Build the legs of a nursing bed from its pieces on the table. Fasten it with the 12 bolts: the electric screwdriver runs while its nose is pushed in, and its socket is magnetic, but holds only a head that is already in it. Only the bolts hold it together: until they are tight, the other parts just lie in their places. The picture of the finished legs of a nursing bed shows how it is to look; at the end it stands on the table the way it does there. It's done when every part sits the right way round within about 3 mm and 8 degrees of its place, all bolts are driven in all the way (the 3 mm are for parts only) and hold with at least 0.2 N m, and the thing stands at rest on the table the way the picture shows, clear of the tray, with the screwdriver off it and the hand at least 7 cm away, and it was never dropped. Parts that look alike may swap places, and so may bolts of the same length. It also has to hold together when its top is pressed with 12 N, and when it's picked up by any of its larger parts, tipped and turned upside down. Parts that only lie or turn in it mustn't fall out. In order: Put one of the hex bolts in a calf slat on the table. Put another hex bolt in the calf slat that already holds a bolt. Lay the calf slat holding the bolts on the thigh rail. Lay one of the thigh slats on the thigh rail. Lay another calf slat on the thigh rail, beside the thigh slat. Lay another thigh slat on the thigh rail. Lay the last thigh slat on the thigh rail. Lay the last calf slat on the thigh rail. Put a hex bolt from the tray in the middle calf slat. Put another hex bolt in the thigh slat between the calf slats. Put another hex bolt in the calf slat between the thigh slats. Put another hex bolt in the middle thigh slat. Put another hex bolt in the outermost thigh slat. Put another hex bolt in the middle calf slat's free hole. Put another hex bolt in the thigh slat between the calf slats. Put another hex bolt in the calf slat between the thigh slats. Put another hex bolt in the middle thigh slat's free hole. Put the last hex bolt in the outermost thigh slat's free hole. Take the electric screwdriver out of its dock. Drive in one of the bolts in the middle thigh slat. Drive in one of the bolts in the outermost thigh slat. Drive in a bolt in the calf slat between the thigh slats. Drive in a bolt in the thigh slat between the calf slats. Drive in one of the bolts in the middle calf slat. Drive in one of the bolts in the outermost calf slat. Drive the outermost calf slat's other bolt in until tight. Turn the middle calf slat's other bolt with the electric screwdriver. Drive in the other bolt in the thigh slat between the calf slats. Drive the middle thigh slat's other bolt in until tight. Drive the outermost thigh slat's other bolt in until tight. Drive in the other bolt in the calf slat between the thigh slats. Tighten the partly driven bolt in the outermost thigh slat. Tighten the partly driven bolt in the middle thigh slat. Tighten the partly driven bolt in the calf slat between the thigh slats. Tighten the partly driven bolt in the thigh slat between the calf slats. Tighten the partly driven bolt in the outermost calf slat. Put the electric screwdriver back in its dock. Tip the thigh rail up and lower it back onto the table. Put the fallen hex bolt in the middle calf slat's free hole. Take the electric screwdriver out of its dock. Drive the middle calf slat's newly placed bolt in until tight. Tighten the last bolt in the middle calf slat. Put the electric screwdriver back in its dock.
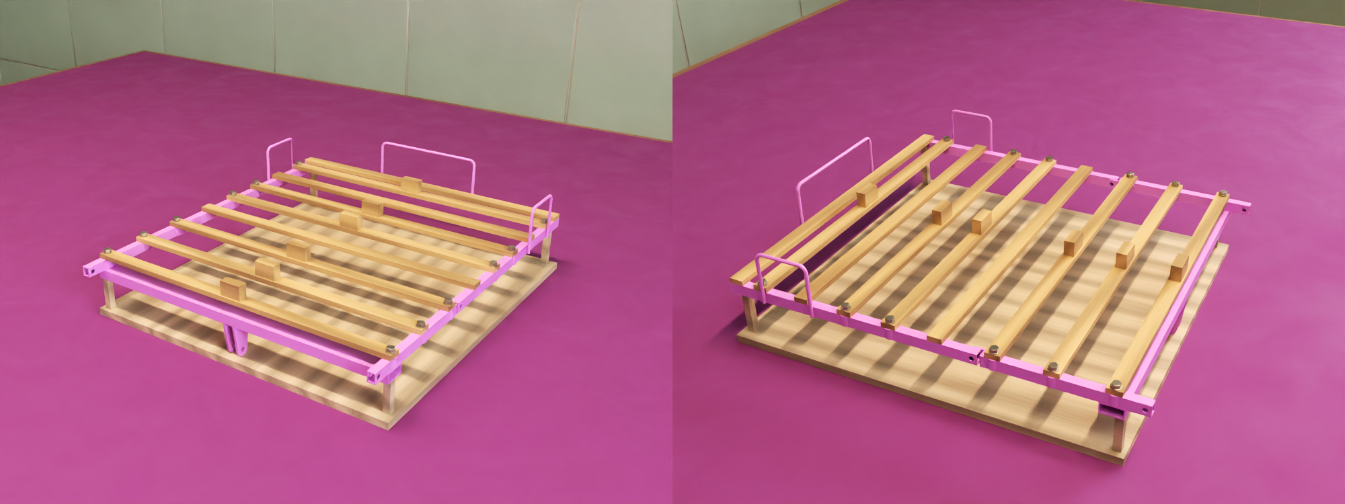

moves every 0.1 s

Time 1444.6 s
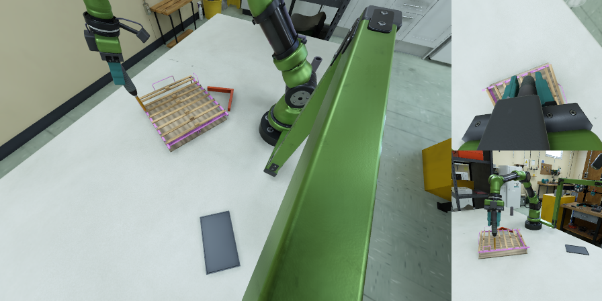C561 R414579360471595488457498590035e508518358

hold
hold
R500506499
hold
